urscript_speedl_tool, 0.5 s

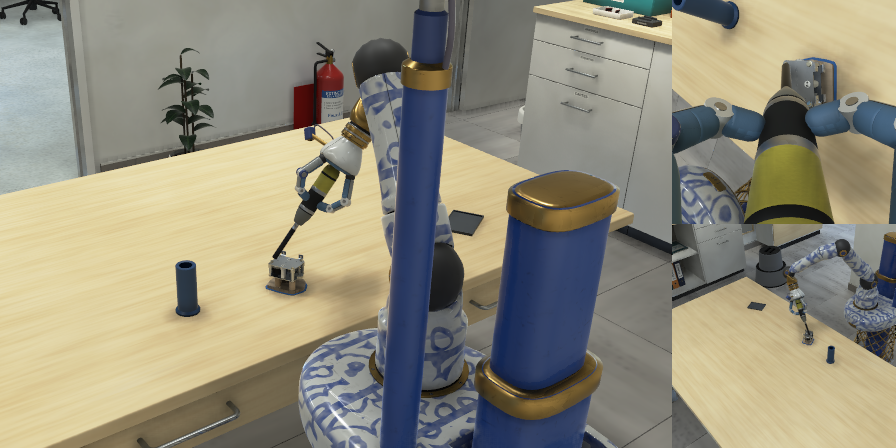R -29 709 1567, -53 80 -27, 70 60 40, 29, tips 0 -22 132, 23 10 132, -17 11 132. Base. Camera 884, 1 43 90, 100 -3 0

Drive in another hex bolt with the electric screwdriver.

speedl(in_tool([-0.001, 0.000, 0.011, 0.00, 0.00, 0.00]), a=5)
rq_move(230)
set_thumb([0.000, 0.000, 0.000])
set_index([0.000, 0.000, 0.000])
set_middle([0.000, 0.000, 0.000])
set_base([0.000, 0.000, 0.000])
